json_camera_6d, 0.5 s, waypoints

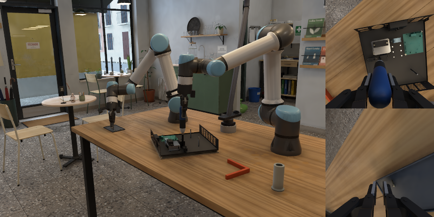R -342 110 1910, 4 98 -22, 1 22 98, 13. L 108 20 1475, -4 97 22, -3 -22 97, 32. Camera 567, -3 -97 -22
{"right": {"position": [-0.342, 0.110, 1.910], "rotation": [-0.999, 0.035, -0.002, 0.006, 0.216, 0.976], "gripper": 0.013}, "left": {"position": [0.108, 0.020, 1.475], "rotation": [-0.999, -0.028, -0.037, -0.030, -0.223, 0.974], "gripper": 0.032}}

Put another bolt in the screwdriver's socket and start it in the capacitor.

{"right": {"position": [-0.342, 0.109, 1.910], "rotation": [-0.999, 0.035, -0.002, 0.006, 0.215, 0.977], "gripper": 0.013}, "left": {"position": [0.109, 0.018, 1.475], "rotation": [-0.999, -0.032, -0.037, -0.029, -0.219, 0.975], "gripper": 0.000}}
